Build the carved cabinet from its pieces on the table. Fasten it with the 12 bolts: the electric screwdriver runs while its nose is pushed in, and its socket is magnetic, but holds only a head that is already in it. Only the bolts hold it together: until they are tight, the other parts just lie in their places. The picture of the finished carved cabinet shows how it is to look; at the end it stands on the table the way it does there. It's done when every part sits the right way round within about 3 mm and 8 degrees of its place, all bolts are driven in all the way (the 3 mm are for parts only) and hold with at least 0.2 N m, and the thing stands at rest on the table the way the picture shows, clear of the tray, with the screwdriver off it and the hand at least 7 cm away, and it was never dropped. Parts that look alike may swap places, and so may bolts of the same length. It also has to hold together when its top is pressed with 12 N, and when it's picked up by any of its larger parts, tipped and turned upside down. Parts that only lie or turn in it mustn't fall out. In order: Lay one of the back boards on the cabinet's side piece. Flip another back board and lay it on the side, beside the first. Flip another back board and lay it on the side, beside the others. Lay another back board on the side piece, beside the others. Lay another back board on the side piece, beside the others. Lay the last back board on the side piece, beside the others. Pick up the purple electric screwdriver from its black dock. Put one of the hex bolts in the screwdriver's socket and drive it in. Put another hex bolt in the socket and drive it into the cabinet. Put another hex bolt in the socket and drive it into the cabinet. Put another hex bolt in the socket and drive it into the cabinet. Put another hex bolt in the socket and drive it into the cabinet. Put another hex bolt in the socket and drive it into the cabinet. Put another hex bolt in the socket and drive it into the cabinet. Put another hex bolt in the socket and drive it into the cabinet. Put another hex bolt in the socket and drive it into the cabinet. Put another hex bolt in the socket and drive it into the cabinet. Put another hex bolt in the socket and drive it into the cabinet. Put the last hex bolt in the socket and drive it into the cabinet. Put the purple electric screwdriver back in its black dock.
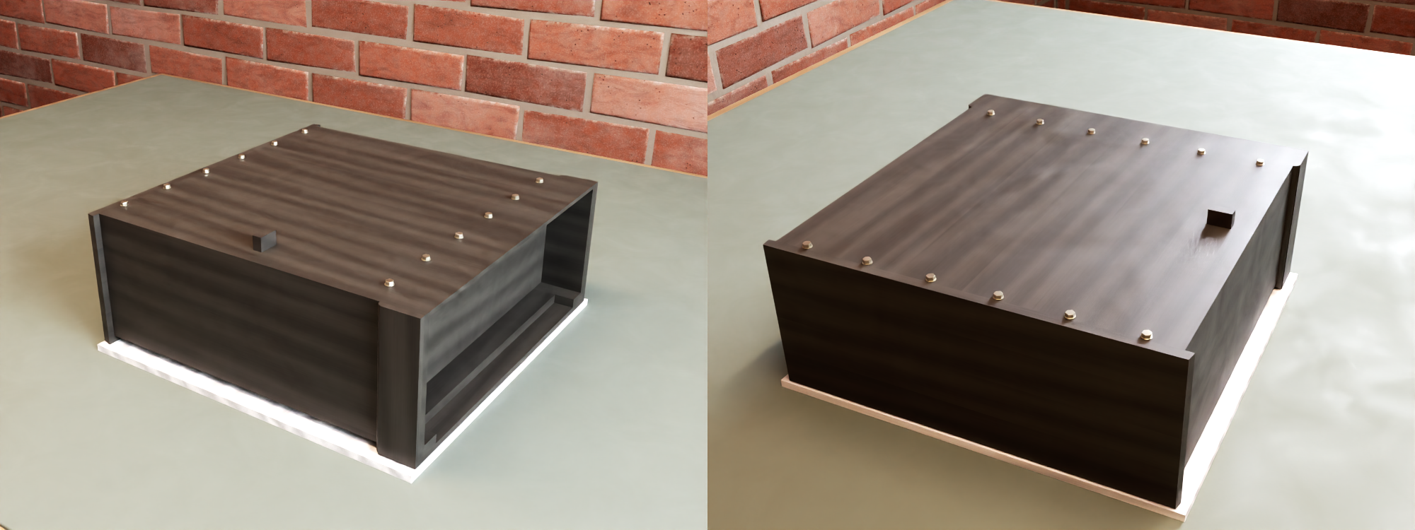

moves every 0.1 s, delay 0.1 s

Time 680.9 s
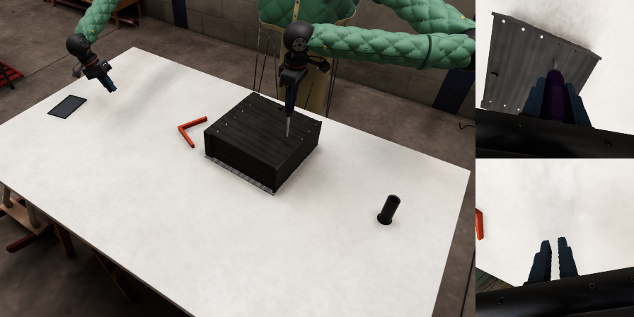C546 R365727565542591492415542533010e382647687 L543677475499600500451499413027e670631479

R446512521522517509500 L509503495
R447513522521517510500 L503500499
R450513521518517510500e499503467
R455514519515514510500
R461516516510509508500
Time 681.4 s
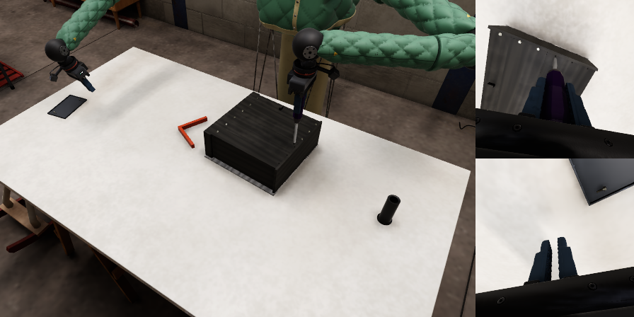C546 R338734576530594515428513568010e380647676 L548680471499600500451499413027e674631481

R468519512506505505500
R478518508
R487514504
R496508502
R500501501
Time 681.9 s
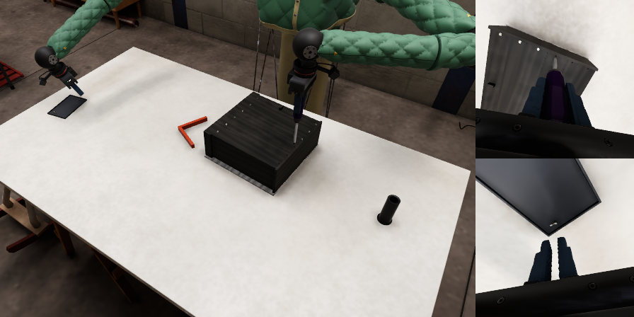C546 R323742582526594522434501575010e381650667 L548680471499600499451499413027e674631481

hold
hold
hold
hold
hold
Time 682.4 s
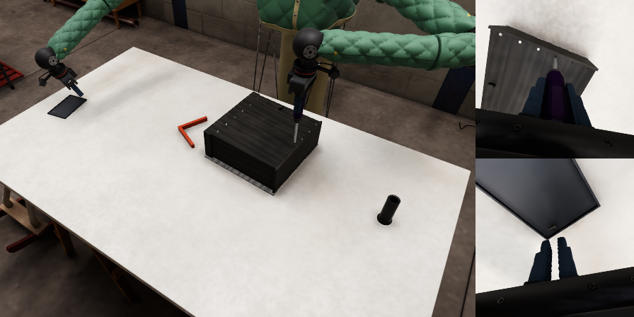C546 R322744582526594522434501575010e381651667 L548680472499600499451499413027e674631481

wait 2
R501498501501500500489
R500503503
R499508504
R499509504
R501506501
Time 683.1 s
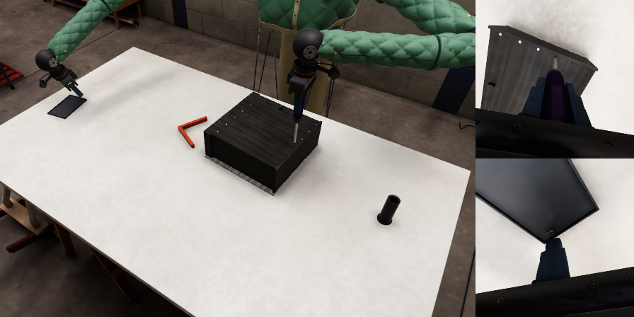C546 R322746583526594523434500575000e381651666 L548680471499600499451499413027e674631481

R502503501
R502502500
R501500499
R500499497
R498498496
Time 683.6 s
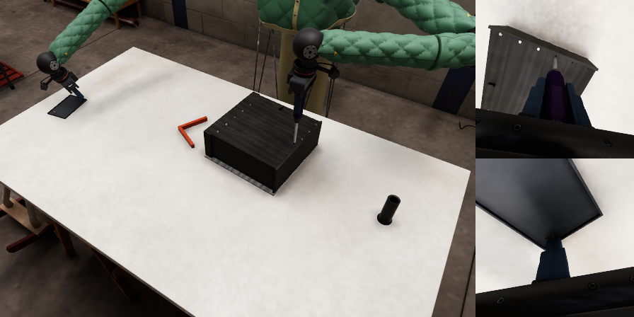C546 R322749583526594523434500575000e382653665 L548680472499600499451499413027e674631481

R497498496
R497497496
R497496497
R497497497
R497498497
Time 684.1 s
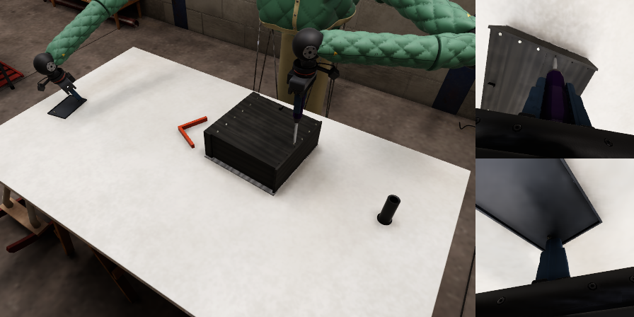C546 R319749581526594523434500575000e382653662 L548680471499600500451499413027e674631481

R498499496
R498498497
R499494498
R501490501499500501514
R503487502499500501509
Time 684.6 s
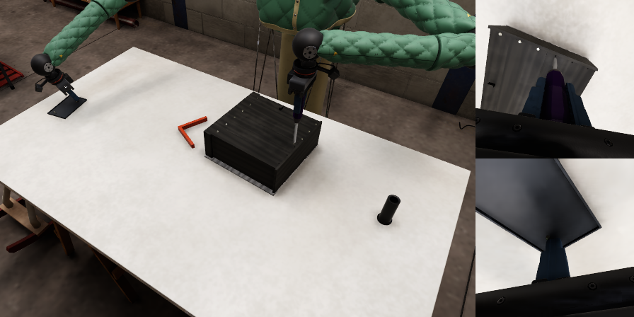C546 R318748579526594523434500575000e382654658 L548680471499600500451499413027e674631481

R504486503
R504489501
hold
hold
hold
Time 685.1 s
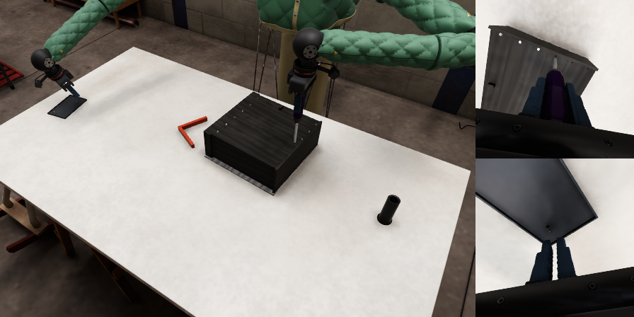C546 R319744580525594522434500575008e381651662 L548680472499600499451499413027e674631481

R501498500
hold
hold
hold
hold
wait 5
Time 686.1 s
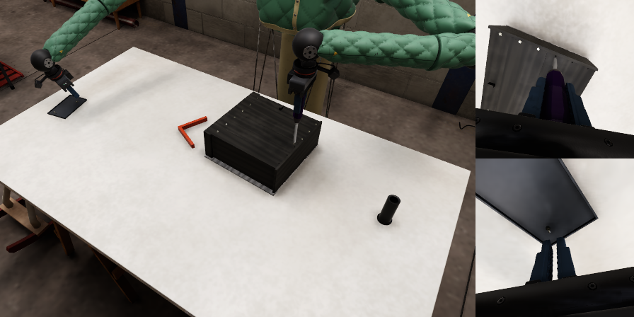C546 R319744580525594522434500575008e381652662 L548680471499600500451499413027e674631481

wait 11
R502499500 L502499500
R504504499500499500500 L504501498
R506509498 L505503497
R505511498500499500500 L505502498
R503509500500499500500 L503501500
